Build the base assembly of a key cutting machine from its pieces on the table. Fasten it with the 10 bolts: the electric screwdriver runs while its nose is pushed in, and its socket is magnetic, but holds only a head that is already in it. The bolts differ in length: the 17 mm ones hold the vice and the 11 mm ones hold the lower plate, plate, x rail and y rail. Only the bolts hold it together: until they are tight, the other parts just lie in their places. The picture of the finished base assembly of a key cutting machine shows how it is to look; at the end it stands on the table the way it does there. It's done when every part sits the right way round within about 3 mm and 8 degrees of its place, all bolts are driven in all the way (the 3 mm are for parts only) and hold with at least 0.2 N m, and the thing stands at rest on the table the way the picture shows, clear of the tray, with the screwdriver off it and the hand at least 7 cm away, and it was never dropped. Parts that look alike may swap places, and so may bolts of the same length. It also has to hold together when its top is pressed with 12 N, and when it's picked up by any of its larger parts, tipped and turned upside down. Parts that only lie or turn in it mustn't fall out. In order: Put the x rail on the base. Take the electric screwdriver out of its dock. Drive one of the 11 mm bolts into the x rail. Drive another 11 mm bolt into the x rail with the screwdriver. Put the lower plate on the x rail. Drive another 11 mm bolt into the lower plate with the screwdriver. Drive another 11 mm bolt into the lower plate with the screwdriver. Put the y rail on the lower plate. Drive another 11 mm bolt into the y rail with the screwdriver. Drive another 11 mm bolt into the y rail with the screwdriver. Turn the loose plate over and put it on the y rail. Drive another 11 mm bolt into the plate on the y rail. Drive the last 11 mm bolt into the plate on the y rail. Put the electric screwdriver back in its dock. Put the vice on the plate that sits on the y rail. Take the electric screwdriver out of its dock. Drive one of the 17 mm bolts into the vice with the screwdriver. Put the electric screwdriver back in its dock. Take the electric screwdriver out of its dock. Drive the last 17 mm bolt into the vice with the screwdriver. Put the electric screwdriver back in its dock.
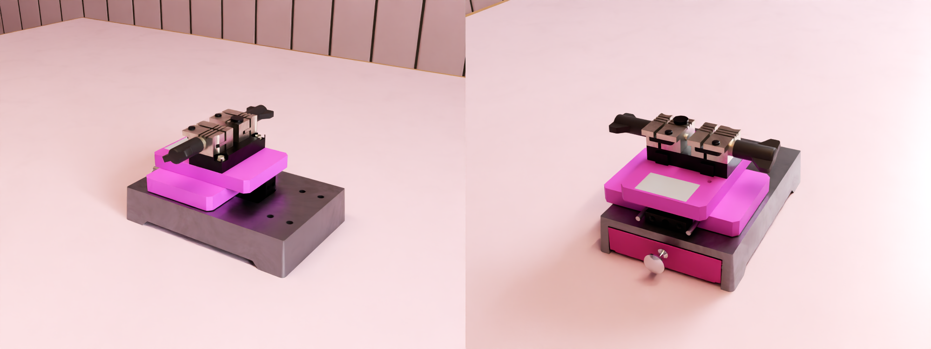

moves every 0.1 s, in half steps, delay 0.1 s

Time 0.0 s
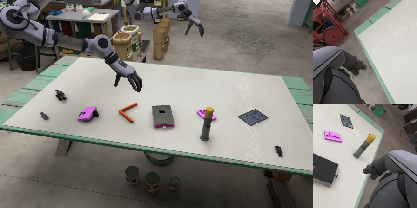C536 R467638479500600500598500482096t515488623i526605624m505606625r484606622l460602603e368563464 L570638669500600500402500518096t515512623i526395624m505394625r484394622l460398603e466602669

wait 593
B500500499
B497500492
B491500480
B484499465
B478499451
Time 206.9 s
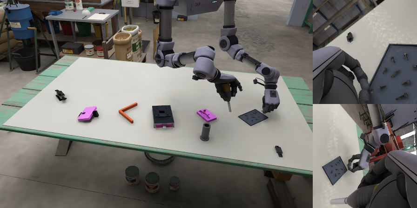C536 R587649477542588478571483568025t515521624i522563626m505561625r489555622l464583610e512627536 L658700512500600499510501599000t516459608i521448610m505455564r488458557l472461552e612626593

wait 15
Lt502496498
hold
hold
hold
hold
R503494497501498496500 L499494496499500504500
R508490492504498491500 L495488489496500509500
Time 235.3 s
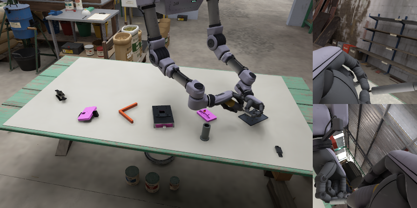C536 R603666479582554478558429541025t515521624i522562625m505560625r489555622l464583610e504625534 L626684479463551423424531557000t516461608i521447610m505456567r488459560l473462555e592624589

Lt500504500m500500501r500500501l500500501
Lt500502500m500500504r500501503l500501503
Lm500500505r500501504l500501503
L502498501m500500505r500501504l500501503
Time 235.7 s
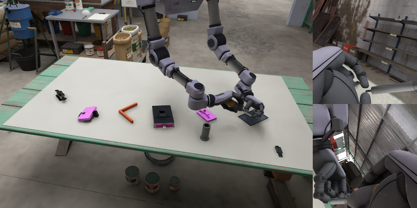C536 R603666479582554478558429541025t515521624i522562625m505560625r489555622l464583610e504625534 L626684479463551423424531557000t516465608i522443610m505457569r489459561l473462556e592623589

L503496505r500500503l500500502
L505494511502500500500
R498498500 L508488519501500498500t500501500m500500501
R494494501 L511486530504502493500
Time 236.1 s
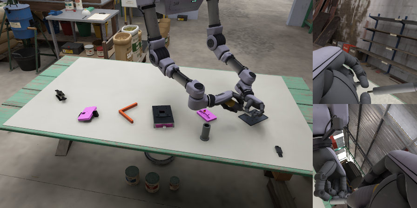C536 R603666479582554478557429541025t515521624i522562625m505560625r489555622l464583610e504625534 L626683480463552423424531557000t516465608i522442610m505457574r489460565l473463559e591624590

R486490503 L515486546507506484500
R475486508499500504500 L516488560511512475500
R460486513500500508500 L518490570515516468500
R447486518501502512500 L517490574518520463500
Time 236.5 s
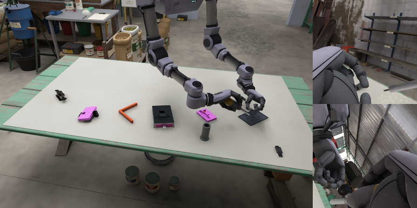C536 R600664479581555478558430541025t515521624i522562625m505560625r489555622l464583610e501626537 L629681490466560428431536563001t516466608i522442610m505457574r489460566l473462559e587627600

R433490520501504520500 L516490576520522461500
R425494521500504525500 L516494576520524463500
R421498520499502529500 L518496576521526464500
R417498521499504531500 L520494577523528466500
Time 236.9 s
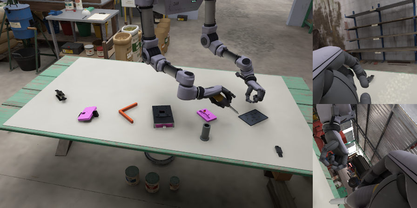C536 R586663484572565477568438539025t515521624i522562625m505560625r489555622l464583610e491628548 L633680507475578443454542578001t516466608i522442610m505457574r489460566l473462559e586628613

R417500523499504531500 L518496578525528466500
R420502525501504531500 L518496576526530469500
R418500525501504531500 L518494576526532471500
R420500525499502531500 L516494570525530474500
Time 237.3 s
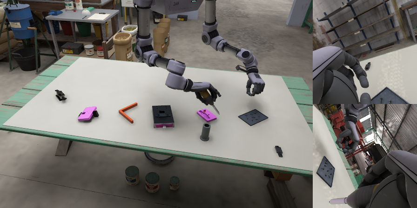C536 R567663489555580475581455538025t515521624i522562625m505560625r489555622l464583610e481628557 L638679525486592462482535592001t516466608i522442610m505457574r489460566l473462559e590626625

R419502523499502531500 L512496563522524479500
R418500519499504531500 L509498547517520484500
R416498519499504533500 L507498531512514489500
R415498522499504533500 L504498518509508494500
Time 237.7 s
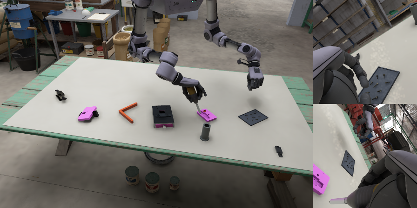C536 R549664494536590474590475536025t515521624i522562625m505560625r489555622l464583610e472626565 L641678539497598479505521598001t516466608i522442610m505457574r489460566l473462559e595624633

R417498521499502531500
R419502521499502531500 L500500500
R422506518500504529500
R438512516502504524500
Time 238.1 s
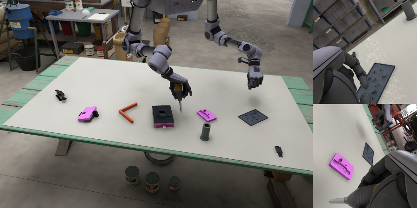C536 R530664498513595472594497534025t515521624i522562625m505560625r489555622l464583610e462622570 L641678542499599483509517598001t516466608i522442610m505457574r489460566l473462559e595624634

R456514512500502518500
R473514508499500513500
R486512503
R494510499
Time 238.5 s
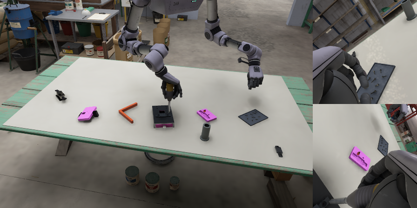C536 R519667501500596472594509532025t515521624i522562625m505560625r489555622l464583610e458620573 L642678542499599483509517598001t516466608i522442610m505457574r489460566l473462559e595624634

hold
hold
hold
hold
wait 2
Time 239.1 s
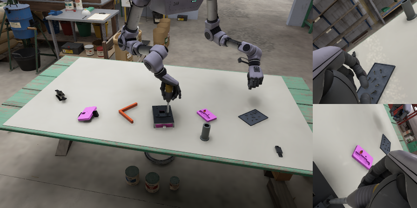C536 R518668501499596472594510532025t515521624i522563625m505560625r489555622l464583610e457620573 L642678542499599483509517598001t516466608i522442610m505457574r489460566l473462559e595624634

hold
hold
hold
hold
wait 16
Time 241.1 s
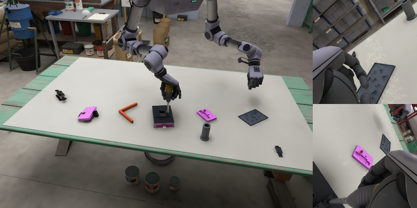C536 R518668501499596472594510532025t515521624i522563625m505560625r489555622l464583610e457620573 L642678542499599483509517598001t516466608i522442610m505457574r489460566l473462559e595624634

hold
hold
hold
hold
hold
hold
Rm500489495
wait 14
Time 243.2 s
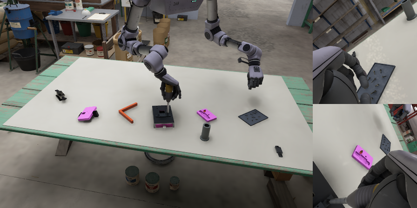C536 R518668501499596472594510532025t515521624i522563625m505560625r489555622l464583610e457620573 L642678542499599483509517598001t516466608i522442610m505457574r489460566l473462559e595624634

hold
hold
hold
hold
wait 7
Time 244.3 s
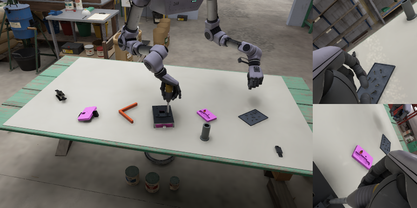C536 R518668501499596472594510532025t515521624i522563625m505560625r489555622l464583610e457620573 L642678542499599483509517598001t516466608i522442610m505457574r489460566l473462559e595624634

hold
hold
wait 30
R502500500
R503504497
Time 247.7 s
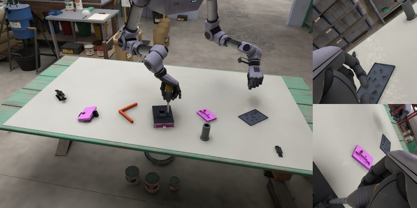C536 R518668501499596472594510532025t515521624i522563625m505560625r489555622l464583610e457620573 L642678542499599483509517598001t516466608i522442610m505457574r489460566l473462559e595624634

R503506497
R502506500500500502500
R500504502
hold
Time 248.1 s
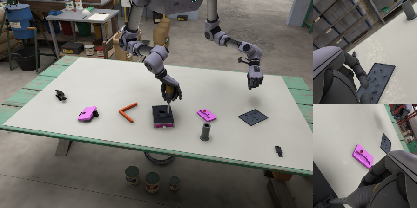C536 R519670501499596472594511532025t515521624i522563625m505560625r489555622l464583610e459620573 L642678542499599483509517598001t516466608i522442610m505457574r489460566l473462559e595624634

hold
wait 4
R498500500
R498502500
R498504500
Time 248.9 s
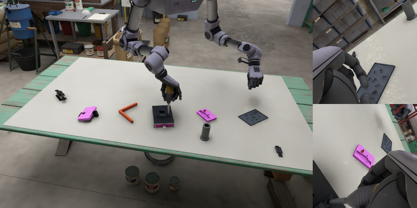C536 R519670501498596472594511532025t515521624i522563625m505560625r489555622l464583610e459620573 L642678542499599483509517598001t516466608i522442610m505457574r489460566l473462559e595624634

R500506500
R502508500
R502508500
R500506500
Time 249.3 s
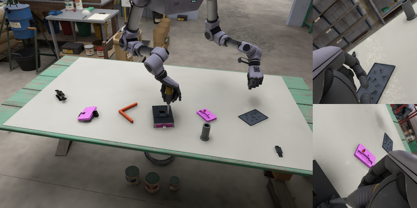C536 R519672501498596472594511532025t515521624i522563625m505560625r489555622l464583610e459620573 L642678542499599483509517598001t516466608i522442610m505457574r489460566l473462559e595624634

R500506500
R500506500
R500504500
R500498500
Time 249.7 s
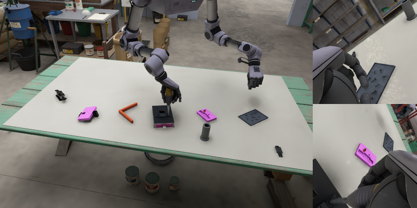C536 R519673501498596472594511532025t515521624i522562625m505560625r489555622l464583610e459620574 L642678542499599483509517598001t516466608i522442610m505457574r489460566l473462559e595624634

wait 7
R500500500
R500504500
R500506500
R499508502500502500500
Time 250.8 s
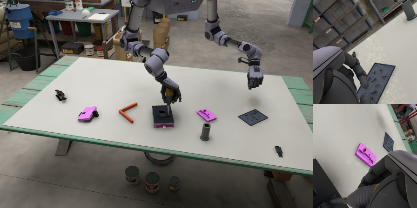C536 R519674501498596472594511532025t515521624i522562625m505560625r489555622l464583610e459620573 L642678542499599483509517598001t516466608i522442610m505457574r489460566l473462559e595624634

hold
hold
hold
R498506500
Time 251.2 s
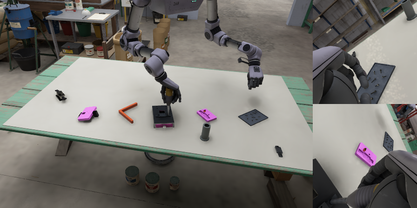C536 R519674501498596472594511531025t514521624i522562625m505560625r489555622l464583610e459620574 L642678542499599483509517598001t516466608i522442610m505457574r489460566l473462559e595624634

hold
R500508502502502500500
hold
hold
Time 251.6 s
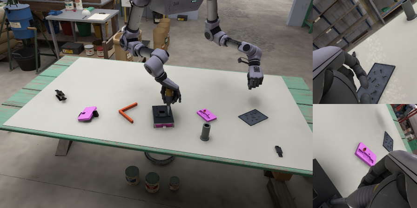C536 R519674501498596473595510531025t514521624i522562625m505560625r489555622l464583610e459620574 L642678541499599483509517598001t516466608i522442610m505457574r489460566l473462559e595624634

R499506502
hold
Rt507540485
R499508502500502500500
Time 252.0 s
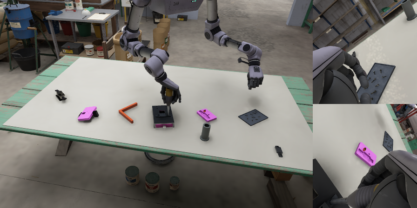C536 R519674501498596473595510531025t514521624i522562625m505560625r489555622l464583610e459620574 L642678541499599483509517598001t516466608i522442610m505457574r489460566l473462559e595624634

hold
hold
hold
hold
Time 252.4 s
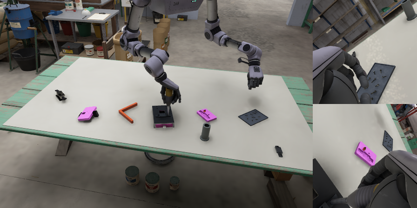C536 R519674501498596472595510530025t515521624i522562625m505560625r489555622l464583610e460620574 L642678541499599483509517598001t516466608i522442610m505457574r489460566l473462559e595624634

hold
hold
hold
hold
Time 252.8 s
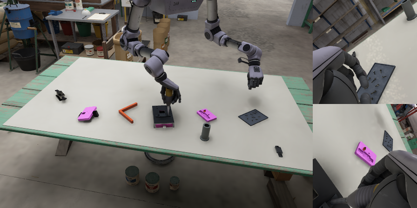C536 R519675501498596472595510530025t515521624i522562625m505560625r489555622l464583610e460620574 L642678541499599483509517598001t516466608i522442610m505457574r489460566l473462559e595624634

hold
R500506500
hold
R500508500
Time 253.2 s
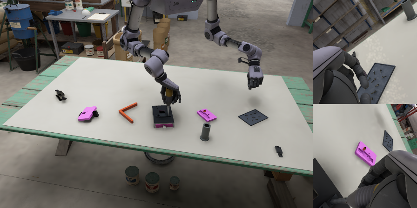C536 R519675501498596472595510530025t515521624i522562625m505560625r489555622l464583610e460620574 L642678541499599483509517598001t516466608i522442610m505457574r489460566l473462559e595624634

hold
hold
R498506500500502500500
hold
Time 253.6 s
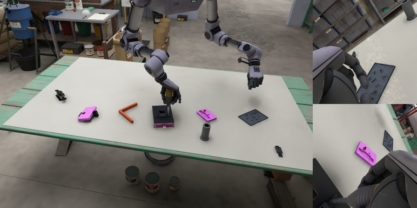C536 R519675501498596472595511530025t515521624i522562625m505560625r489555622l464583610e460620574 L642678541499599483509517598001t516466608i522442610m505457574r489460566l473462559e595624634

hold
hold
R500508502
hold
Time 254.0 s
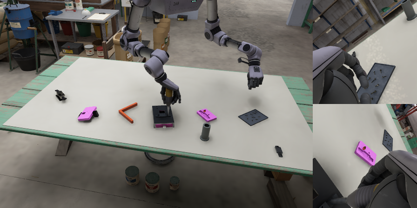C536 R519675501498596472595510529025t515521624i522562625m505560625r489555622l464583610e460620574 L642678541499599483509517598001t516466608i522442610m505457574r489460566l473462559e595624634

R498506500500502500500
R498506500
hold
hold
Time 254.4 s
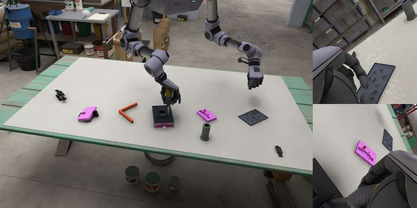C536 R518675501498596472595510528025t515521624i522562625m505560625r489555622l464583610e460620575 L642678542499599483509517598001t516466608i522442610m505457574r489460566l473462559e595624634

hold
R500508500
R500498500500500500500t511540485
hold
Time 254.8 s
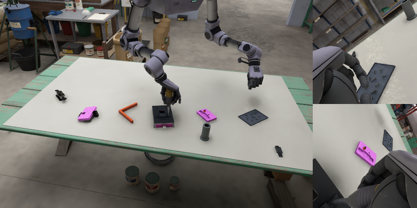C536 R519675501498596472595510529025t513521624i522562625m505560625r489555622l464583610e460620575 L642678542499599483509517598001t516466608i522442610m505457574r489460566l473462559e595624634

hold
hold
hold
hold
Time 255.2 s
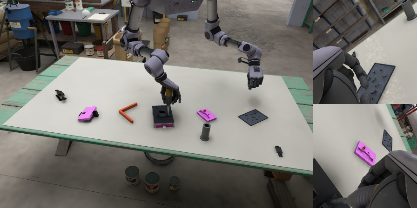C536 R519675501498596472595510529025t515521624i522562625m505560625r489555622l464583610e460620575 L642678541499599483509517598001t516466608i522442610m505457574r489460566l473462559e595624634

hold
hold
R500500502500496500500
R499498502500492500500
R498496500502492500500
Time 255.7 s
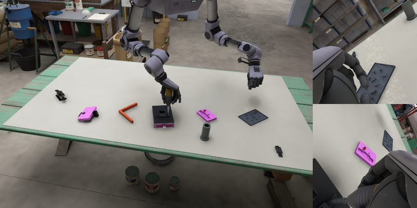C536 R519674501498596472595511530025t515521624i522562625m505560625r489555622l464583610e460620575 L642678542499599483509517598001t516466608i522442610m505457574r489460566l473462559e595624634

R500492500
R500490500502496500500
R500490500
R500492498500504500500
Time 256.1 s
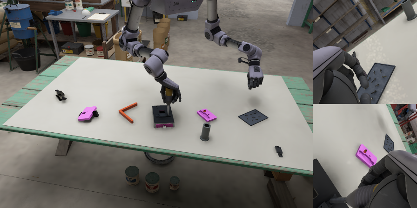C536 R518673501500596472593510534025t516521624i522563625m505560625r489555622l464583610e458620573 L642678542499599483509517598001t516466608i522442610m505457574r489460566l473462559e595624634

R500492500500508500500
R500492500500500500500t505540484
R500492500500494500500
R500492498500500500500
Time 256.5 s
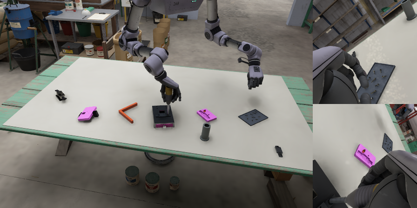C536 R518672501499596472594510533025t517521624i522563625m505560625r489555622l464583610e458620573 L642678542499599483509517598001t516466608i522442610m505457574r489460566l473462559e595624634

R500494500500506500500t504540485
R500496500500502500500
R500496500500496500500
R500496498
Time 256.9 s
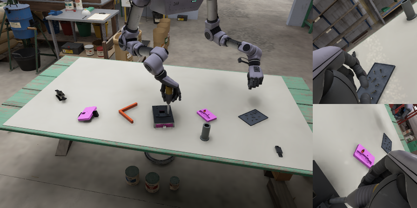C536 R518671501499596472594510532025t516522624i522563625m505560625r489555622l464583610e458620573 L642678542499599483509517598001t516466608i522442610m505457574r489460566l473462559e595624634

hold
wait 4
R500496500
R500488500
R500480500
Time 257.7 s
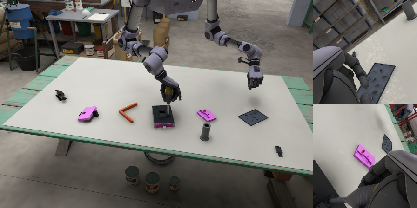C536 R518671501500596472594510533025t516522624i522563625m505560625r489555622l464583610e457620572 L642678542499599483509517598001t516466608i522442610m505457574r489460566l473462559e595624634

R502472500500502502500
R502468501
R504470499
R500480500
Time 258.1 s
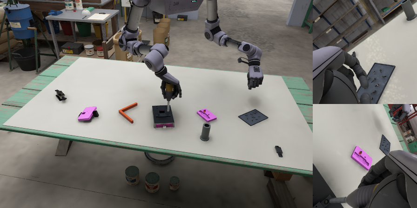C536 R519666501499596473594511532025t516522624i522563625m505560625r489555622l464583610e458620573 L642678542499599483509517598001t516466608i522442610m505457574r489460566l473462559e595624634

Rt504540485
hold
R500498500
hold
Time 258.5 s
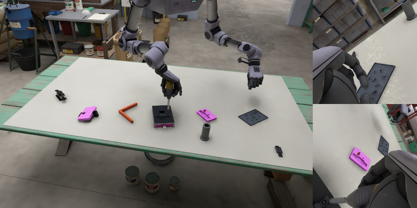C536 R519663501498596473594511532025t515522624i522563625m505560625r489555622l464583610e458620572 L642678542499599483509517598001t516466608i522442610m505457574r489460566l473462559e595624634

hold
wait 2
R500498500498500500500
hold
hold
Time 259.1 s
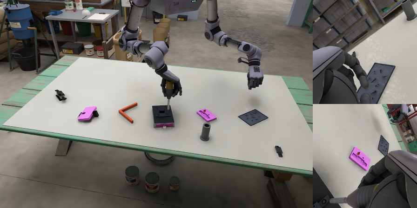C536 R519663501498596472594511532025t515522624i522563625m505560625r489555622l464583610e458620572 L642678542499599483509517598001t516466608i522442610m505457574r489460566l473462559e595624634

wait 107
Rt505540485
hold
hold
hold
hold
hold
hold
hold
R505496497 L503506495
R515492492501500496500 L507512488504498499500
R531488483500498492500 L516522472508494500500
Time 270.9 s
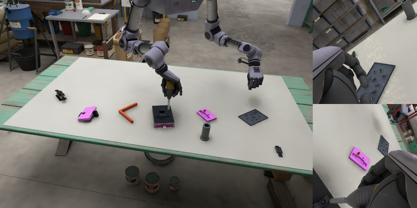C536 R519663501499596472594511532025t515522624i522563625m505560625r489555622l464583610e459621572 L642679541499599483509517598001t516466608i522442610m505457574r489460566l473462559e596624634

R543482474500496490500 L525534457510492500500
R558478466501494485500 L535544447512490499500
R567474462500494484500 L540552442516490500500
R569472459500494482500 L536554444516490500500
